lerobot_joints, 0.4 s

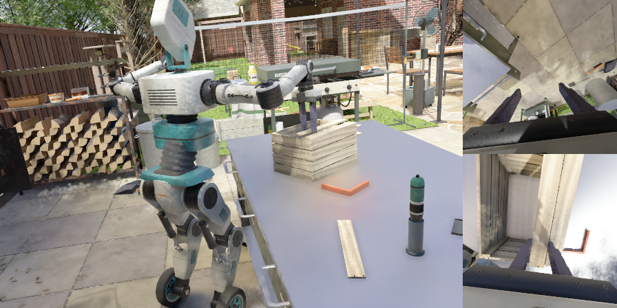R joints 91 115 -77 118 -87 103 20, 225 -546 968, -2 -5 -100, -30 -95 5, 41. L joints 100 75 -77 117 -101 90 -129, 490 372 1056, 49 9 -87, -18 98 0, 100. Torso joints 335. Base. Camera -1272 -1206 1380, 78 56 -29, 56 -82 -11
{"right_j1.pos": 90.6, "right_j2.pos": 115.1, "right_j3.pos": -77.2, "right_j4.pos": 117.7, "right_j5.pos": -86.5, "right_j6.pos": 103.0, "right_j7.pos": 20.2, "right_grip.pos": 32, "left_j1.pos": 99.5, "left_j2.pos": 74.6, "left_j3.pos": -76.9, "left_j4.pos": 116.9, "left_j5.pos": -101.1, "left_j6.pos": 90.1, "left_j7.pos": -129.1, "left_grip.pos": 78, "t1.pos": 334.9, "forward.pos": 0.0, "left.pos": 0.0, "turn_left.pos": 0.0}

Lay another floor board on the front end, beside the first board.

{"right_j1.pos": 89.4, "right_j2.pos": 115.3, "right_j3.pos": -78.3, "right_j4.pos": 119.0, "right_j5.pos": -88.0, "right_j6.pos": 100.9, "right_j7.pos": 21.0, "right_grip.pos": 25, "left_j1.pos": 99.4, "left_j2.pos": 74.7, "left_j3.pos": -77.0, "left_j4.pos": 117.0, "left_j5.pos": -101.2, "left_j6.pos": 90.0, "left_j7.pos": -129.1, "left_grip.pos": 78, "t1.pos": 335.8, "forward.pos": 0.0, "left.pos": 0.0, "turn_left.pos": 0.0}
